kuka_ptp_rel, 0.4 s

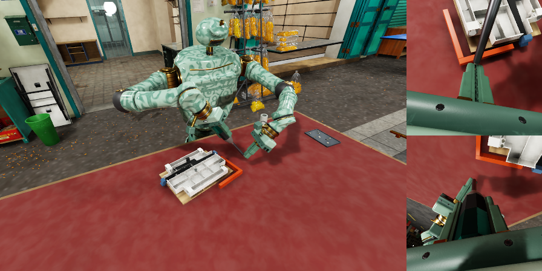R joints 105 52 -81 102 131 -80 -53, 562 -152 206, 14 57 -81, -80 -42 -43, 33. L joints 91 12 -80 64 132 -81 142, 588 -53 84, -16 -62 -77, -97 25 0, 2. Torso joints 202. Base. Camera 1079 -452 598, -77 32 -55, 41 91 -5

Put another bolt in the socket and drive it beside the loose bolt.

R: PTP_REL {A1 -2.06, A2 -0.46, A3 3.15, A4 -0.05, A5 -0.56, A6 -2.77, A7 -14.40}
R: GRIP(0.0)
L: GRIP(0.2)
